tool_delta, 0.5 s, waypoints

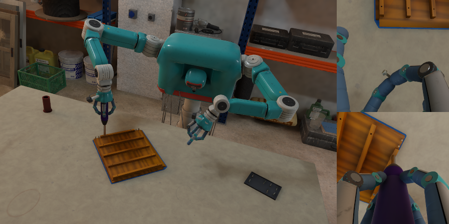R -222 755 1139, 0 100 -1, -14 1 99, 29, tips 0 -20 122, 21 0 122, 0 22 122, -21 0 122. L 198 784 1044, -51 85 -13, -83 -45 34, 0, tips 0 5 111, 76 0 122, 0 -6 111, -75 0 122. Base. Camera 915, 6 53 85, 99 -12 0

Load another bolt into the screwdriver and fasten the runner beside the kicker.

R500501504500500500485t501524486i466495477m505471482r531495480 L434542528490507577500t500496497i500500500m500507495r500500500 B500500500
